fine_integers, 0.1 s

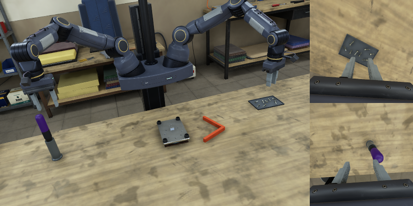R 513 -535 269, 0 1 -100, 0 -100 -1, 56. L 504 496 133, 0 0 -100, 34 -94 0, 30. Base. Camera 1398 -246 688, -85 14 -50, 23 97 -12
51277,-53518,26939,-31316,-31,-32,5638,50392,49602,13322,-30926,-5398,69,3023,0,0,0

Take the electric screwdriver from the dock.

51569,-57144,27245,-31341,7,-14,5638,50394,49594,13329,-30931,-5399,73,3023,9,3,0
